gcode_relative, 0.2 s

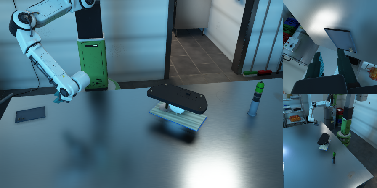R 628 -156 122, -46 -59 -66, 84 -7 -53, 27. Base. Camera 1736 108 844, -83 12 -55, 14 99 0

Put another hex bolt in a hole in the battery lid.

G91 G1 X-0.9 Y-43.6 Z-10.5 A-7.0 B-6.0 C-8.1 S27.3
